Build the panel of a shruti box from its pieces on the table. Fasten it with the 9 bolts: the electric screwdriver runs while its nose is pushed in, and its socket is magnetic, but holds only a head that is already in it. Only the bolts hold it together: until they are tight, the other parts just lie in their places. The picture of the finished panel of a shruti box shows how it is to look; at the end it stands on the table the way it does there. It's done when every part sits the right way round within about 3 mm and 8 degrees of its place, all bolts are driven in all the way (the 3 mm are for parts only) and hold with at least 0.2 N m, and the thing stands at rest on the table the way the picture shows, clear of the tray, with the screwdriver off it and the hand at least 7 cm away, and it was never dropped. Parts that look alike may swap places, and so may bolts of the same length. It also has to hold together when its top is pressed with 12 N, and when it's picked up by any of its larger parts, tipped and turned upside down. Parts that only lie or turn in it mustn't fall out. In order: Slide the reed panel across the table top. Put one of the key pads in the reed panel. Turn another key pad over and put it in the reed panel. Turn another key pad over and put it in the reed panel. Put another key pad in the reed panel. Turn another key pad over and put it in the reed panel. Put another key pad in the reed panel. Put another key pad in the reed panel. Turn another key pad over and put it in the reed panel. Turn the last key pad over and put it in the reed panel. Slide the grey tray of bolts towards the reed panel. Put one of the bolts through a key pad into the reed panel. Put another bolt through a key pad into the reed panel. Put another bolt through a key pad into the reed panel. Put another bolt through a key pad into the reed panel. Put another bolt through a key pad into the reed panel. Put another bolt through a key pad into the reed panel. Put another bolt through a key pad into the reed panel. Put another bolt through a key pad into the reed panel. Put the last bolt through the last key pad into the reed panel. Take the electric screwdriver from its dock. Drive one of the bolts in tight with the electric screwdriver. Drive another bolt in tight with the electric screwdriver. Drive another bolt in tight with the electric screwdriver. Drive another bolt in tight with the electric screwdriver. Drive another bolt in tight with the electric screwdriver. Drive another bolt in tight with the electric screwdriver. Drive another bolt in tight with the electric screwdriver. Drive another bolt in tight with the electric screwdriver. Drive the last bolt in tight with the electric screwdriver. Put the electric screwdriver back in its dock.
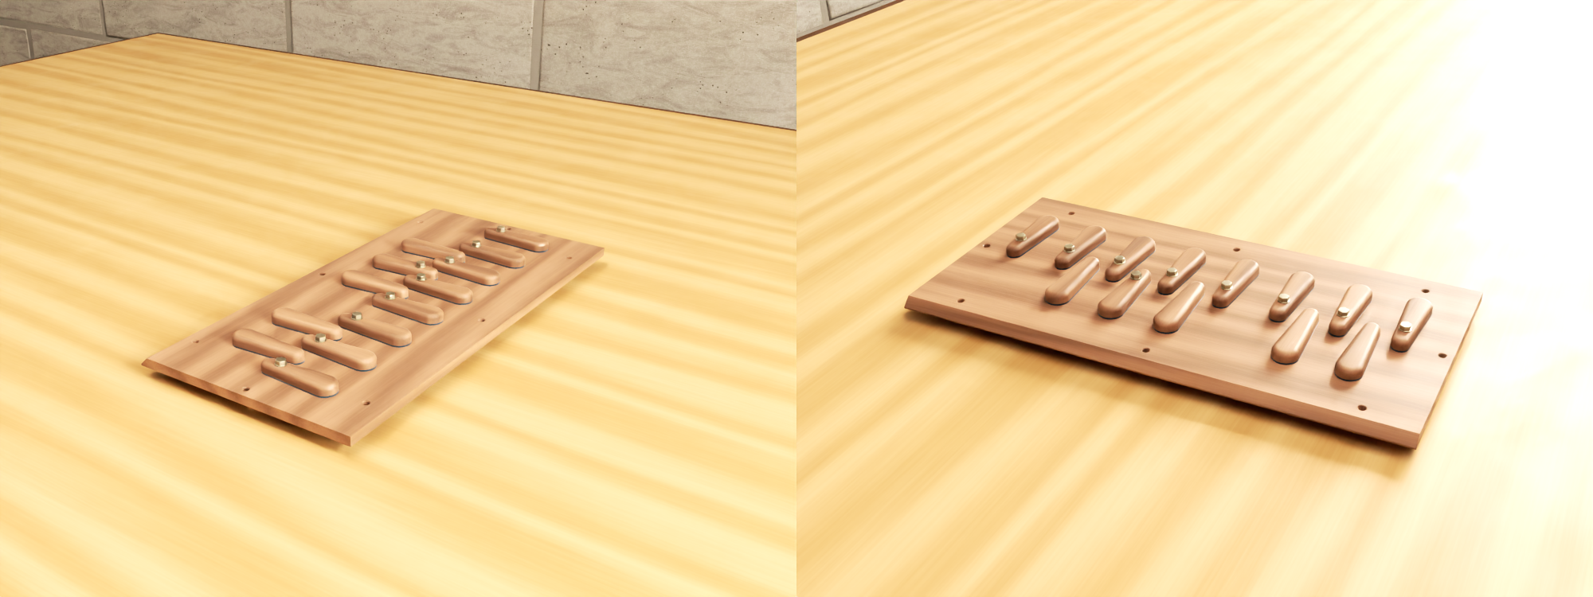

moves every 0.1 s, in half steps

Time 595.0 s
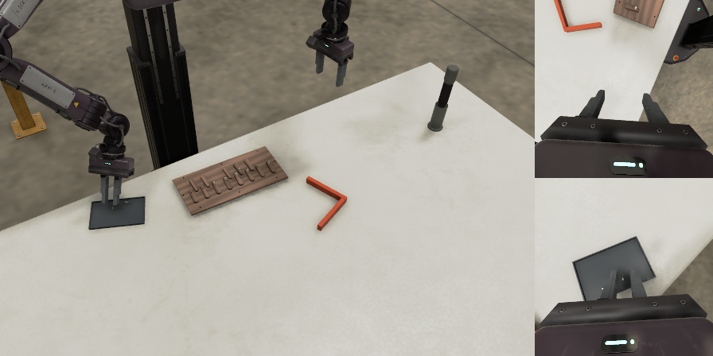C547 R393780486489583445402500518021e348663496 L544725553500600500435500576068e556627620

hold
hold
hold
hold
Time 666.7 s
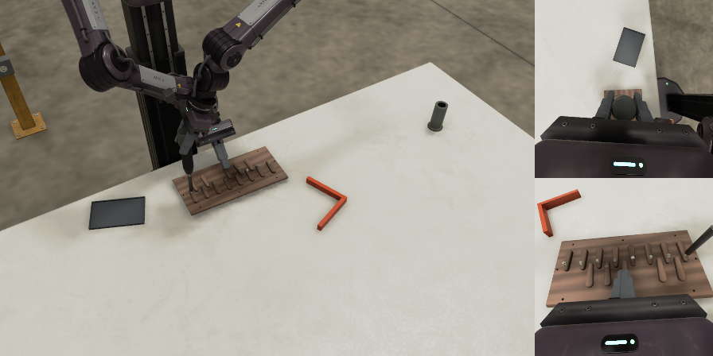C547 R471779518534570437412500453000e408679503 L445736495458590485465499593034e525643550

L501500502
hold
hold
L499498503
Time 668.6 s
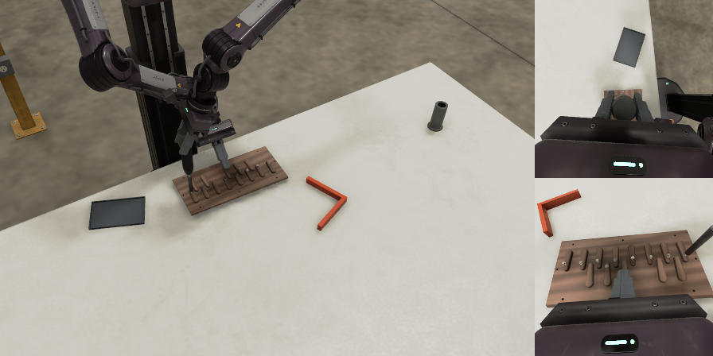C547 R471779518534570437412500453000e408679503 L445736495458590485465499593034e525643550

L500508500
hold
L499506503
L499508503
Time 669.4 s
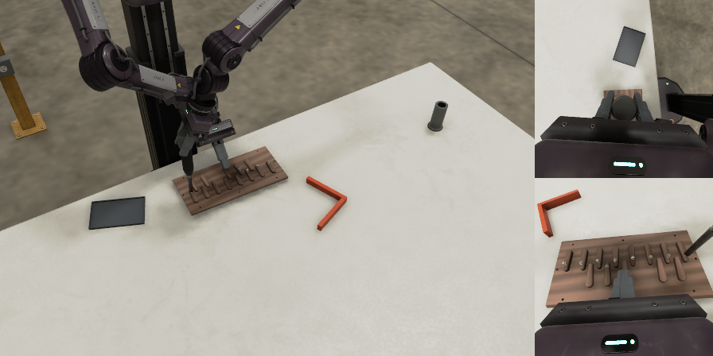C547 R471779518533570437412500453000e408679504 L445737495459590485464499593034e525644550

hold
hold
L499508503
hold
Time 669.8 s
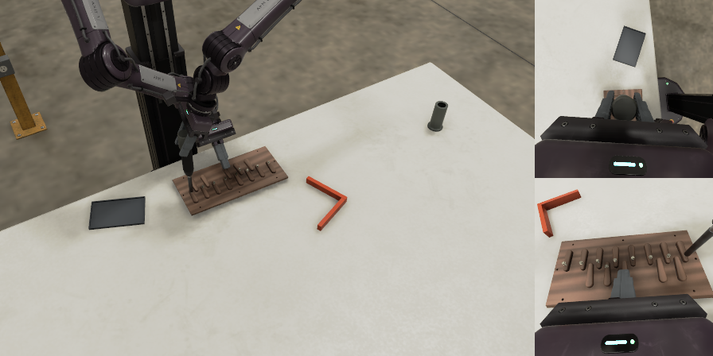C547 R471779518533570437412500453000e408679504 L445738495458590485464499593034e525644550

hold
hold
hold
Le504580531
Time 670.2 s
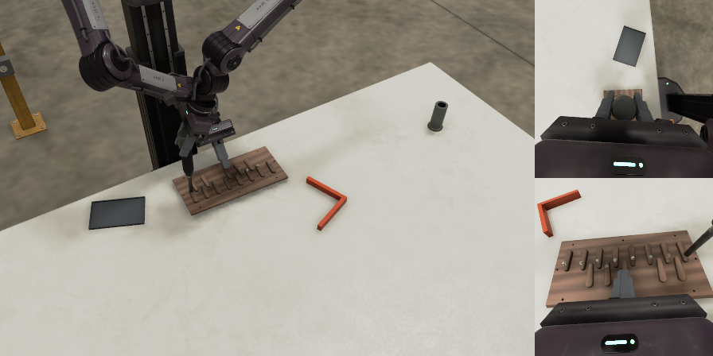C547 R471779518533570437412500453000e408679504 L445738495459590485464499593034e525644550

hold
hold
hold
L501508502
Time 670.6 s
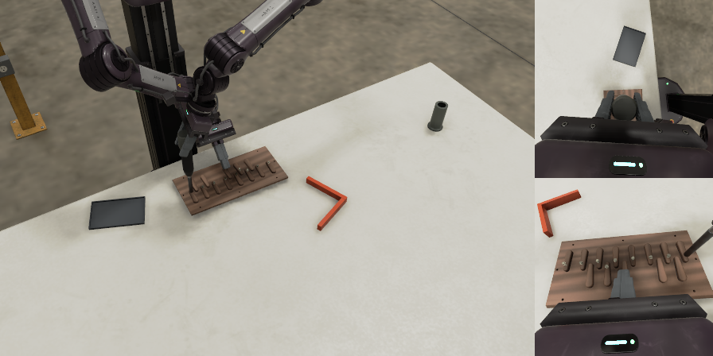C547 R471779518533570437412500453000e408680503 L445738495458590485464499593034e525653554

R496506500
L499508503
R497508499 L499508503
hold
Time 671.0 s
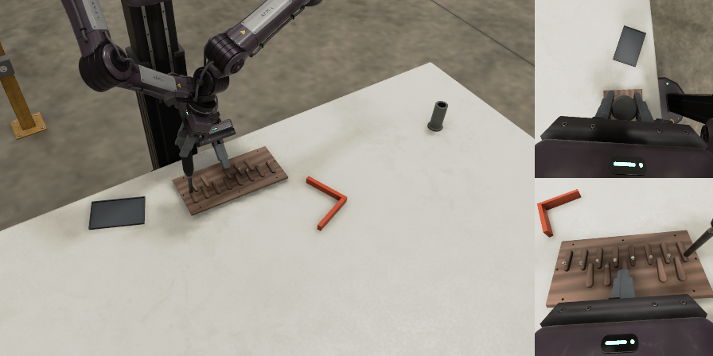C547 R471779518533570437412500453000e408680503 L445738495458590485464499593034e525653554

L501508502
hold
L501508502
hold
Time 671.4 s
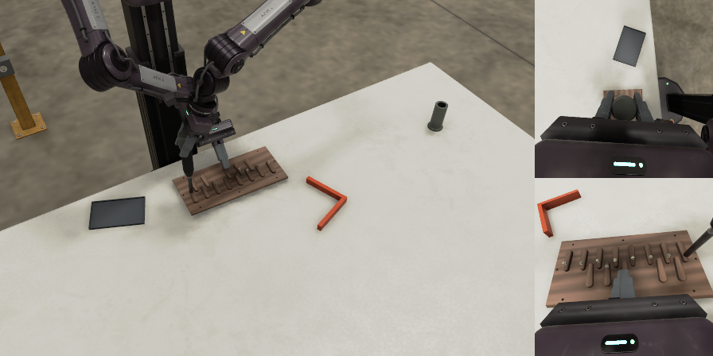C547 R471779518533570437412500453000e408680503 L445738495458590485464499593034e525654554

L499508503
hold
L499508503
L501508502
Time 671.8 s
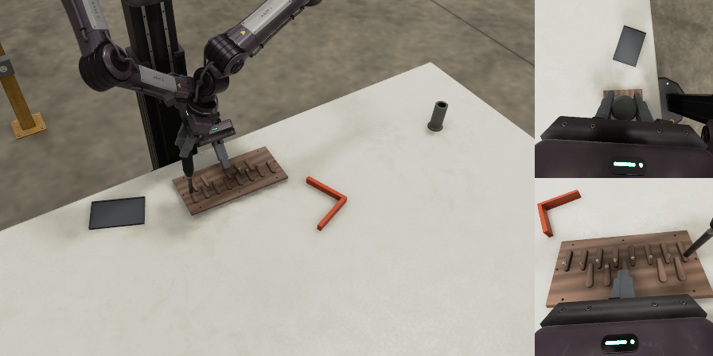C547 R471779518533570437412500453000e408680503 L445738495459590485464499593034e525654554

L501510502
hold
hold
hold
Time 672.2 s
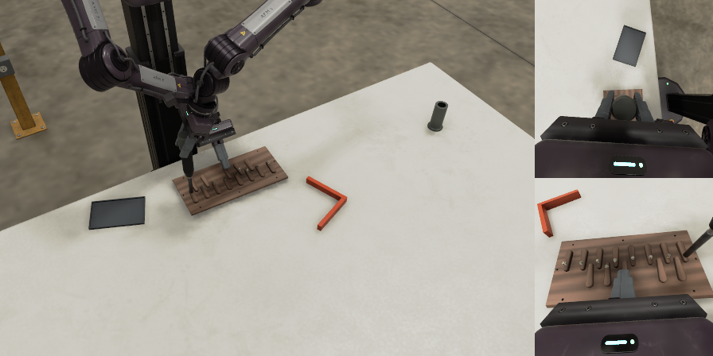C547 R471779518533570437412500453000e408680503 L445739495458590485464499593034e525654554

hold
hold
hold
L501510502
hold
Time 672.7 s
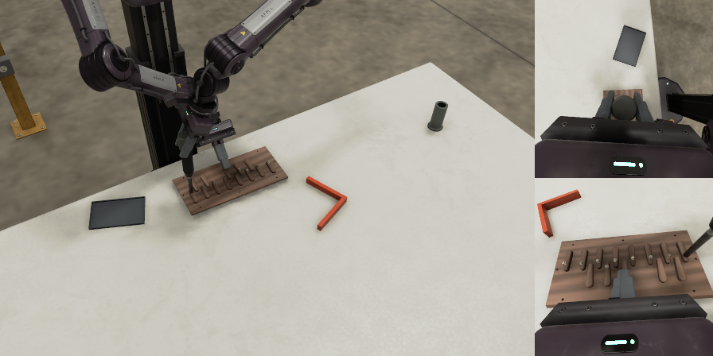C547 R471779518533570437412500453000e408680503 L445739495458590485464499593034e525654554

hold
hold
hold
hold
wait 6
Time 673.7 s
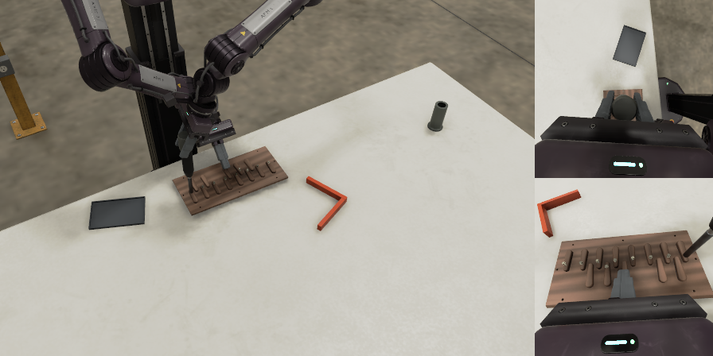C547 R471779518533570437412500453000e408680503 L445739495458590485464499593034e525654554

Le478606546
hold
L504512503
L504510503
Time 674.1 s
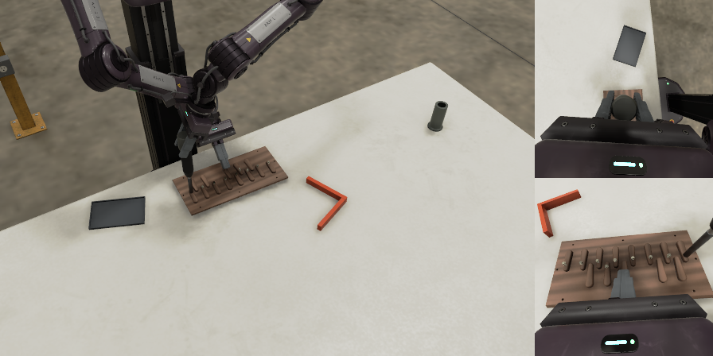C547 R471779518534570437412500453000e408680503 L445739495459590485464499593034e522667560

hold
hold
hold
hold
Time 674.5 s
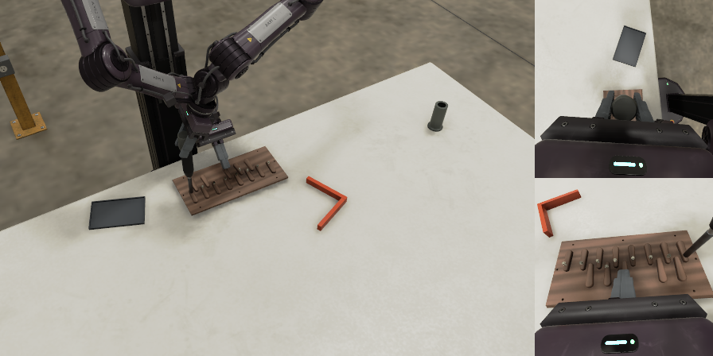C547 R471779518533570437412500453000e408680503 L445739495458590485464499593034e523667560

hold
hold
hold
hold
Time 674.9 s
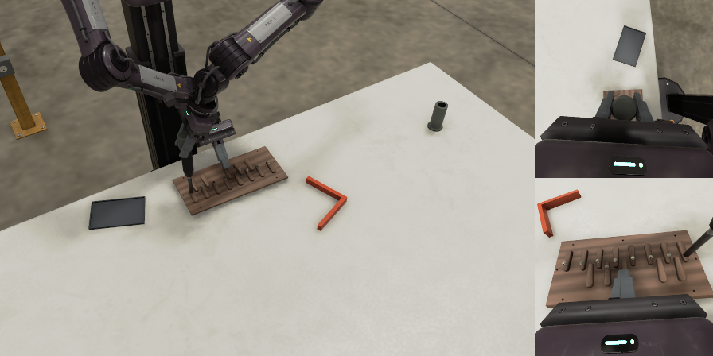C547 R471779518533570437412500453000e408680503 L445739495458590485464499593034e523667560

hold
hold
hold
hold
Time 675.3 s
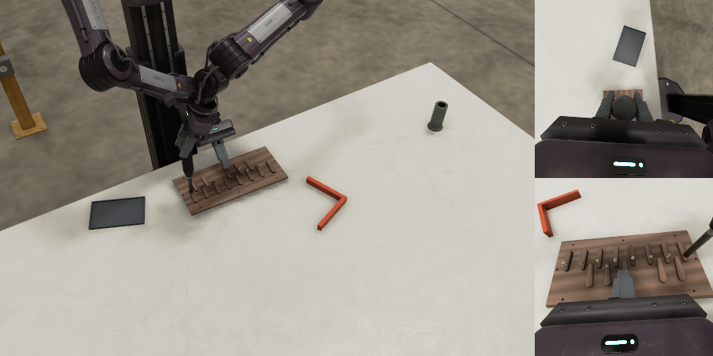C547 R471779518533570437412500453000e408680503 L445739495458590485464499593034e523667560

hold
hold
hold
hold
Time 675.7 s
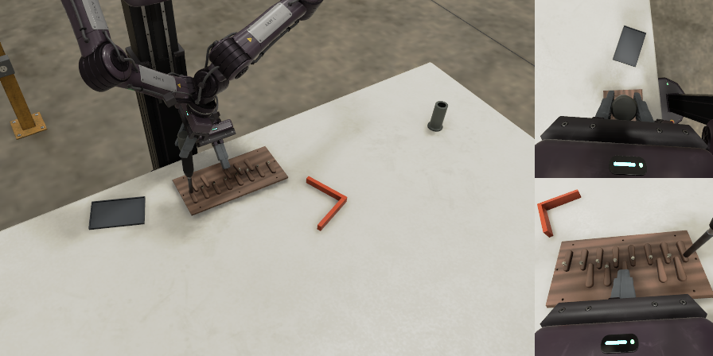C547 R471779518533570437412500453000e408680503 L445739495458590485464499593034e523667560

hold
hold
hold
hold
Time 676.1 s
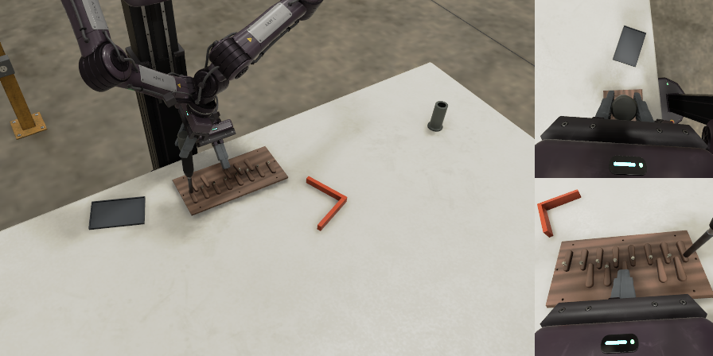C547 R471779518533570437412500453000e408680503 L445739495458590485464499593034e523667560

hold
hold
hold
hold
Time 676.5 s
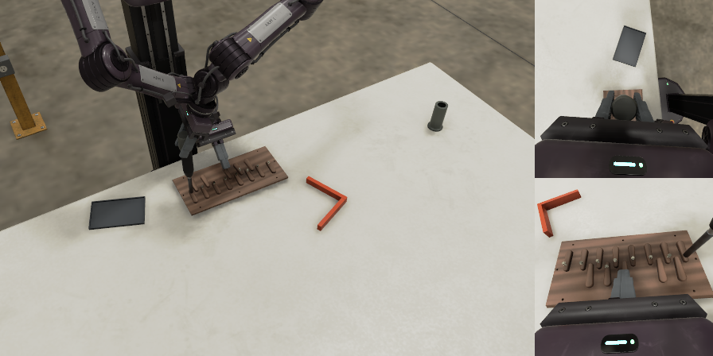C547 R471779518533570437412500453000e408680503 L445739495458590485464499593034e523667560

hold
hold
hold
hold
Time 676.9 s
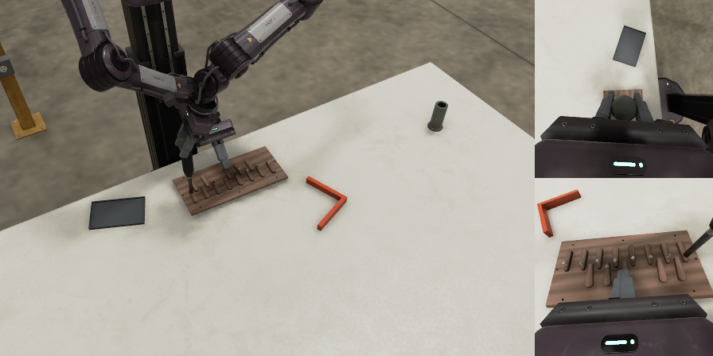C547 R471779518533570437412500453000e408680503 L445739495458590485464499593034e523667560

hold
hold
hold
hold
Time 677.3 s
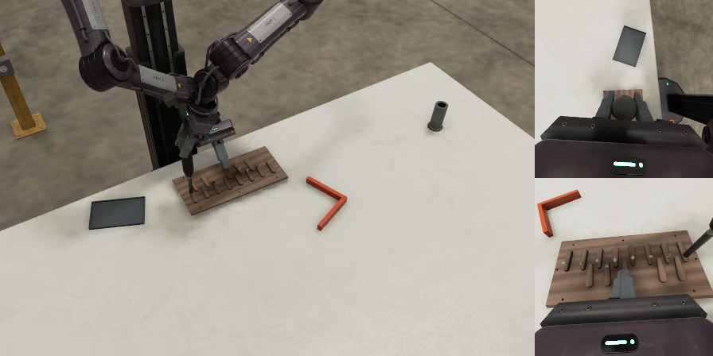C547 R471779518533570437412500453000e408680503 L445739495458590485464499593034e523667560

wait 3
L501506502
L501498502
L501488502
L501480502
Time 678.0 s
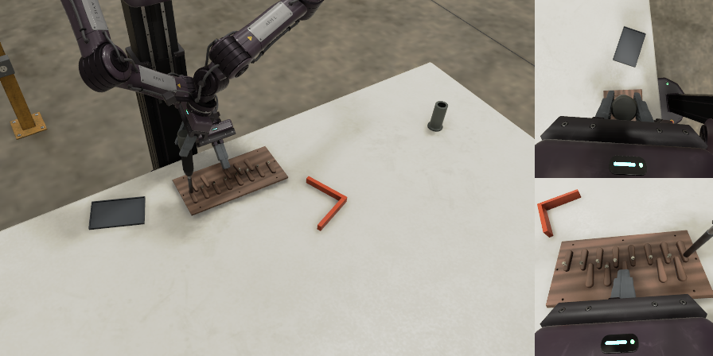C547 R471779518534570437412500453000e408680503 L445737495458590485464499593034e523666560

L507474505
L523478516
L535490523
L535498521
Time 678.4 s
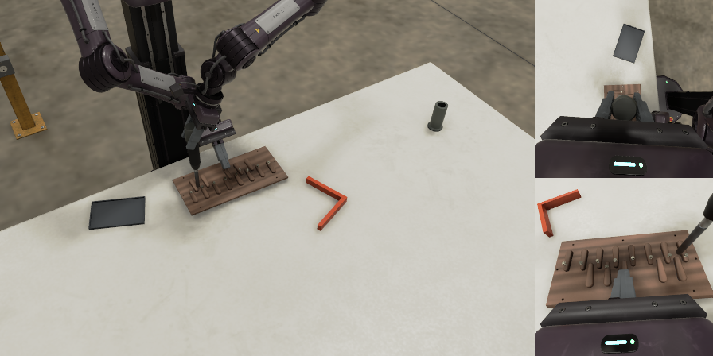C547 R471779518534570437412500453000e408680503 L450734497459590485464499593034e527665563

L522500514
L508500507
L501498502499500498500
hold
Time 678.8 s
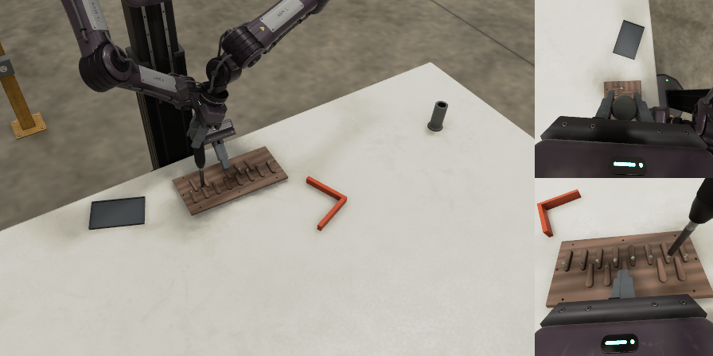C547 R471779518533570437412500453000e408680503 L453734499459590484464500593034e529665565

hold
hold
hold
hold
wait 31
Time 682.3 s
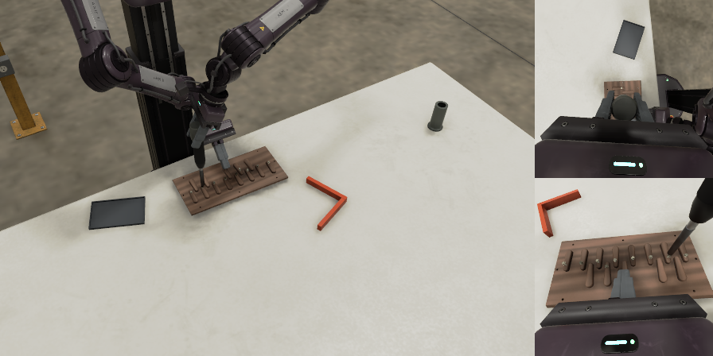C547 R471779518534570437412500453000e408680503 L453734499459590484464500593034e529665565

hold
hold
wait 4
L499500503
L499502503
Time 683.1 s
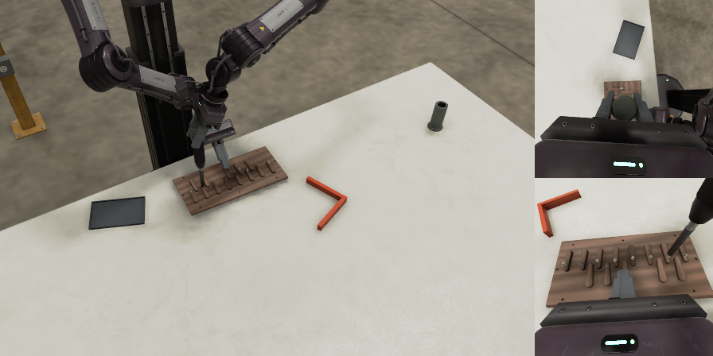C547 R471779518534570437412500453000e408680503 L453735499459590485464500593034e529665565

L498504501
L498502501
hold
hold
hold
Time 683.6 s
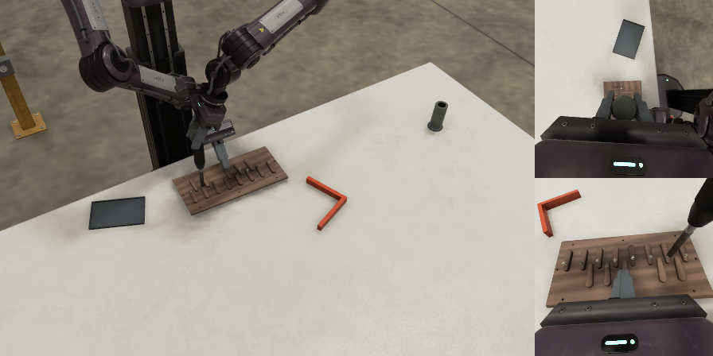C547 R471779518534570437412500453000e408680503 L452735499459590484464500593034e529666565

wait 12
L500500500
hold
L499500503
hold
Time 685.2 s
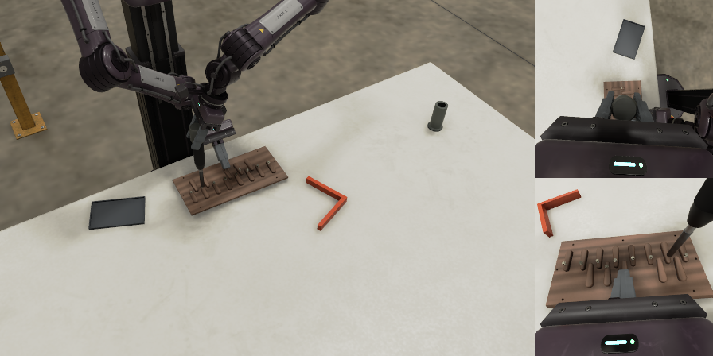C547 R471779518534570437412500453000e408680503 L452736499459590484464500593034e529666565

hold
L500500500
hold
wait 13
L498504501
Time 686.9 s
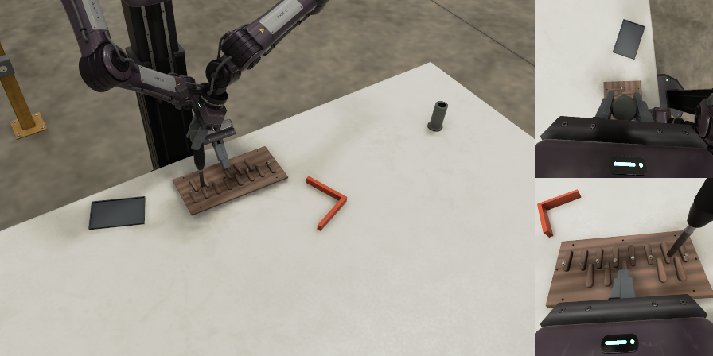C547 R471779518534570437412500453000e408680503 L452736499459590485464500593034e529666565

L498506501
hold
L501506502
hold
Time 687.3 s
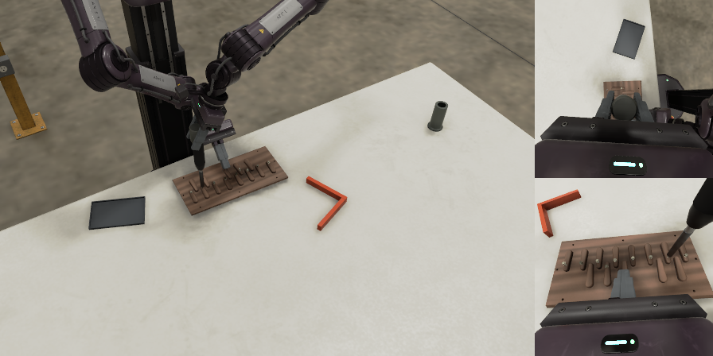C547 R471779518534570437412500453000e408680503 L452736499459590485464500593034e529666565

L499506503
L499506503
L498504501
L498506501
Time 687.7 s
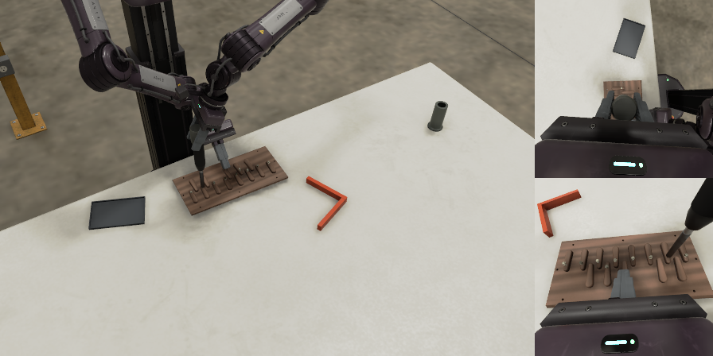C547 R471779518534570437412500453000e408680503 L453737499459590485464500593034e529666565

L498506501
hold
L499506503
L499508503
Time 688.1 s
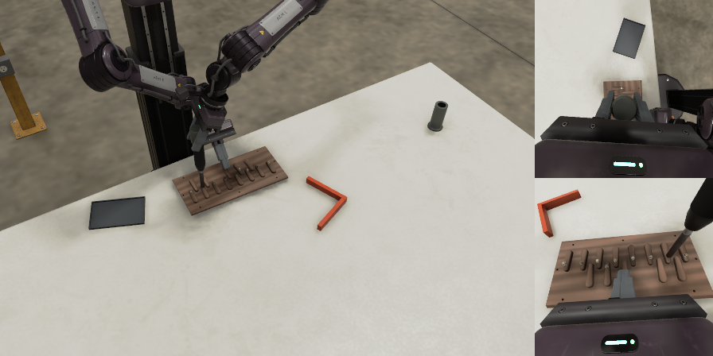C547 R471779518534570437412500453000e408680503 L453737499459590485464500593034e529666565

hold
hold
hold
hold
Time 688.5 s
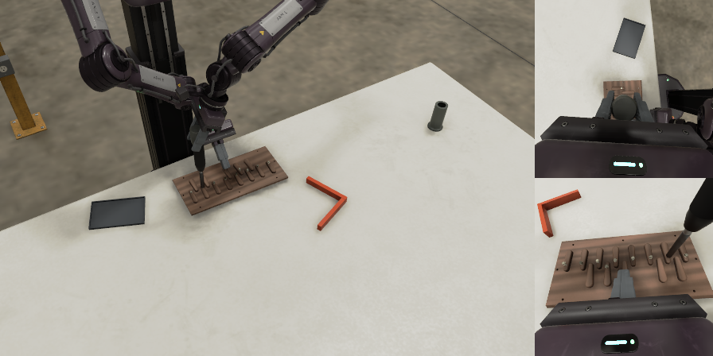C547 R471779518534570437412500453000e408680503 L453737499459590484464500593034e529666565

hold
Le486530511
hold
hold
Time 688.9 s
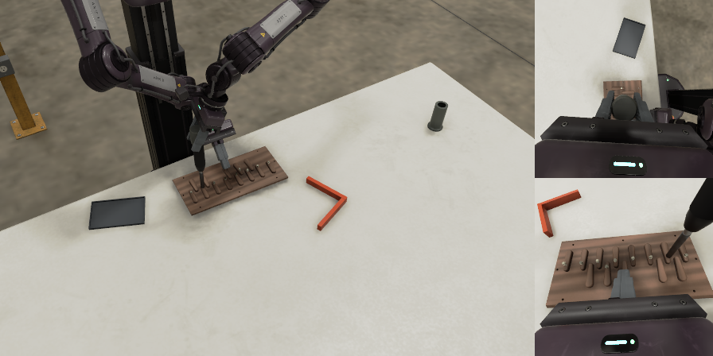C547 R471779518534570437412500453000e408680503 L452737499459590484464500593034e527670567

L498506501
L498508501
L498508501
hold
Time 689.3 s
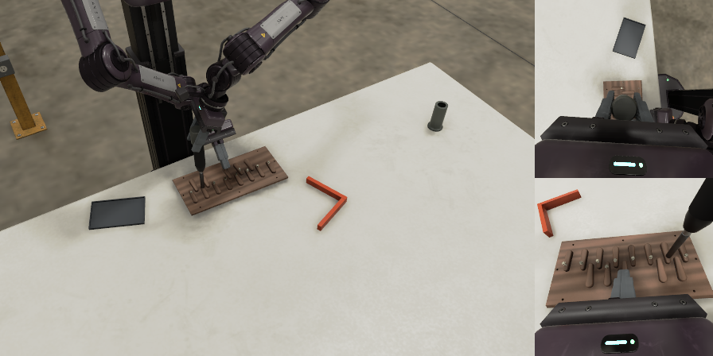C547 R471779518534570437412500453000e408680503 L453738499459590485464500593034e527670567

L498508501
hold
L499508503
L499508503
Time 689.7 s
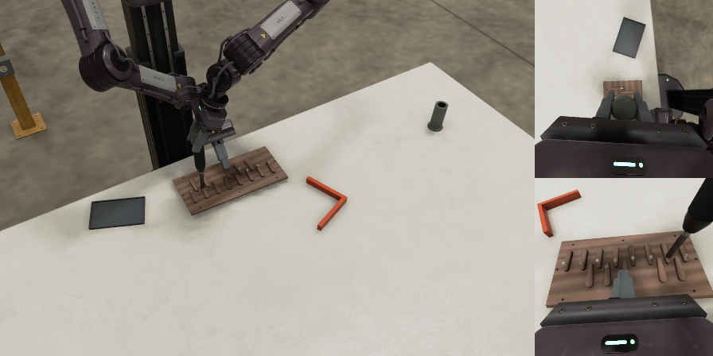C547 R471779518534570437412500453000e408680503 L453738499459590485464499593034e527670567

hold
L498510501
hold
hold
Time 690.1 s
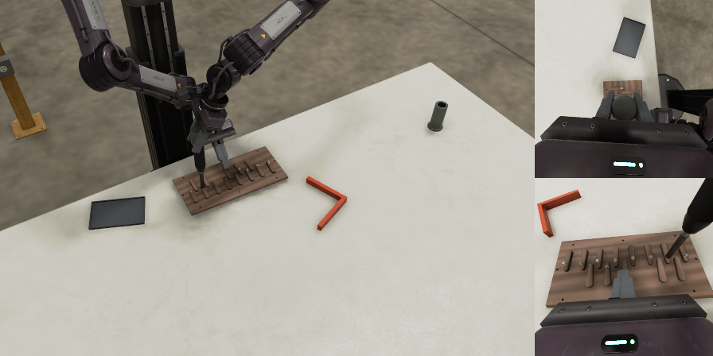C547 R471779518534570437412500453000e408680503 L453738499459590485464500593034e527670567

hold
hold
hold
hold
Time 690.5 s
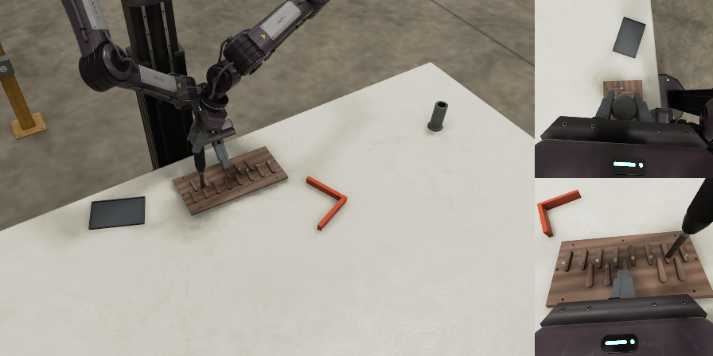C547 R471779518534570437412500453000e408680503 L453738499459590485464499593034e527670567

hold
hold
hold
L499508503
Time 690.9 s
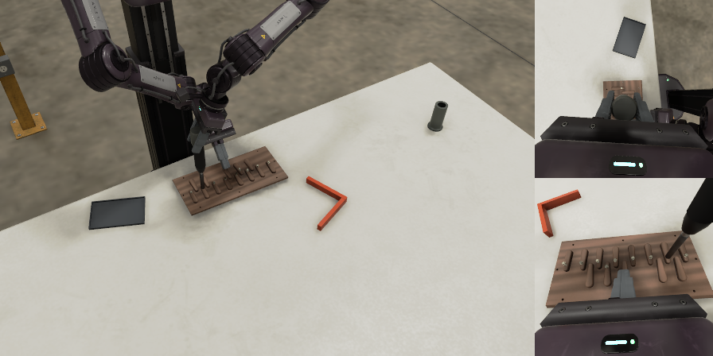C547 R471779518534570437412500453000e408680503 L453739499459590485464500593034e527670567

hold
L498508501
L498510501
hold
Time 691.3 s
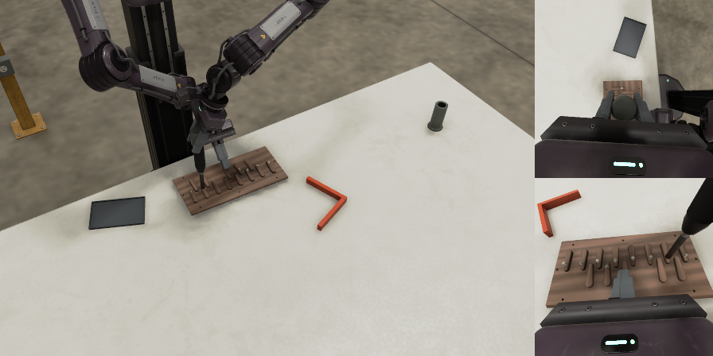C547 R471779518534570437412500453000e408680503 L453739499459590484463499593034e527670567

L499508503
hold
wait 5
L498510501
hold
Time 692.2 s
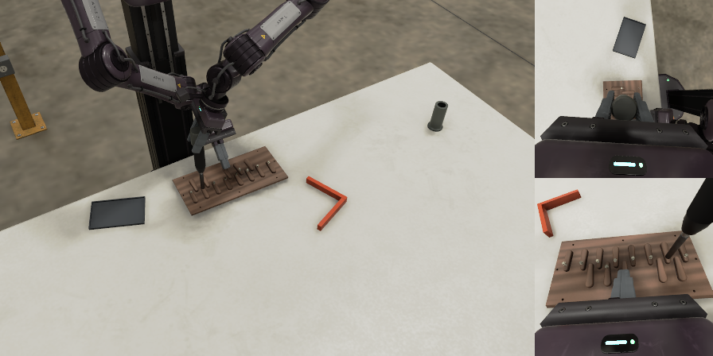C547 R471779518533570437412500453000e408680503 L453739499459590485464500593034e527670567

L499508503
hold
hold
hold
L498510501
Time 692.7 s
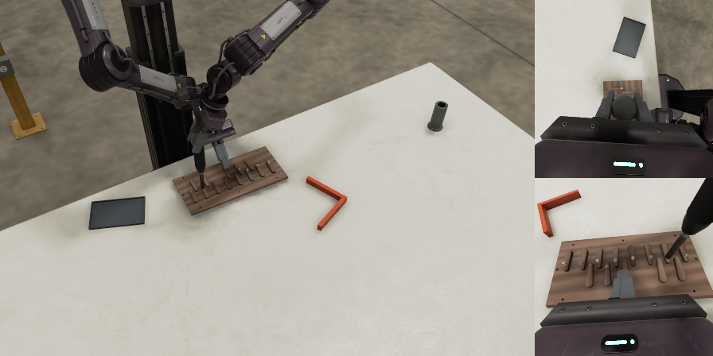C547 R471779518533570437412500453000e408680503 L453739499459590485464500593034e527670567

hold
hold
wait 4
Le469550524
hold
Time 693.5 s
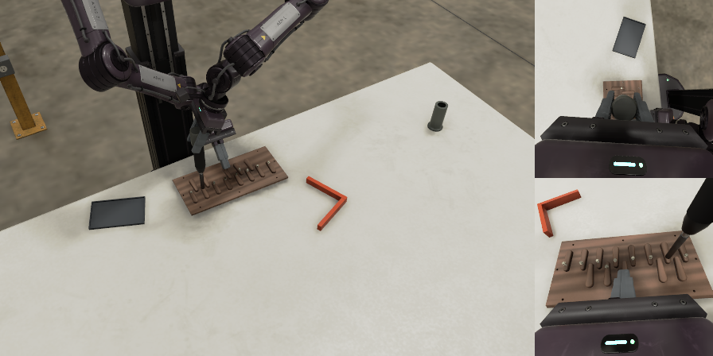C547 R471779518533570437412500453000e408680503 L452739499459590485464499593034e524674568

L499508503
L501500502
L499490503
L499478503
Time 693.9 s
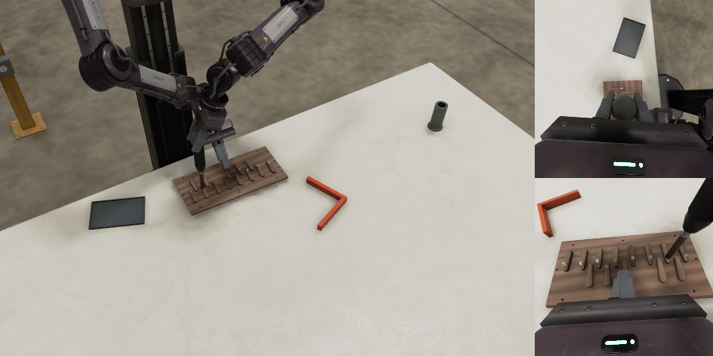C547 R471779518533570437412500453000e408680503 L453738499459590485464500593034e523676570

L503472505e512480492
L520476513e529472500
R496506502 L535490521
L535498521
